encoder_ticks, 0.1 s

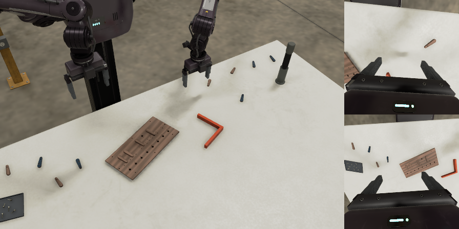R joints 139 36 -122 101 -84 37 143, 472 -199 353, -1 0 -100, -4 100 0, 110. L joints 78 70 -89 117 -83 -8 -44, 392 298 107, 0 -1 -100, 0 100 -1, 110. Torso joints 711. Base. Camera 1348 -391 1148, -58 34 -74, 51 86 0
3630,2460,662,3196,1092,2471,3679,110,2939,2843,1040,3375,1102,1958,1548,110,711,0,0,2048

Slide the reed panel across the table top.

3623,2451,658,3194,1103,2463,3628,110,2939,2843,1040,3376,1102,1957,1549,110,711,0,0,2048
